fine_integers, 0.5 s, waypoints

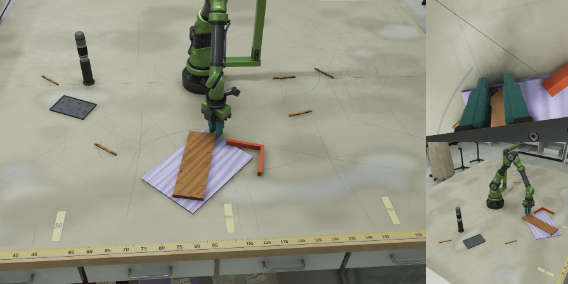R 327 28 24, -1 3 -100, 70 72 1, 20. Camera 1506 -97 1079, -73 7 -68, 8 100 2
32652,2821,2365,-11688,-28894,-344,2019

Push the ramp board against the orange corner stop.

38196,-997,6704,-15587,-28246,-755,2000
